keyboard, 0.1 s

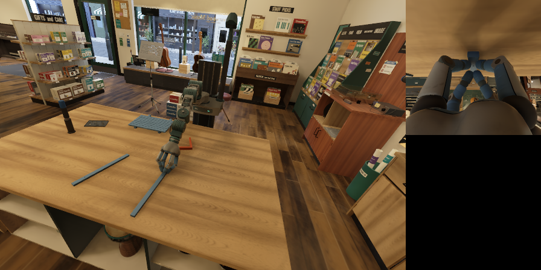R -146 662 701, -21 72 -66, 52 -49 -70, 12, tips 0 -20 157, 20 0 157, 0 10 153, -12 0 153. Base. Camera 695, 5 51 86, 99 -10 0

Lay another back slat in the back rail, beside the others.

> d4 w3 e1 x12
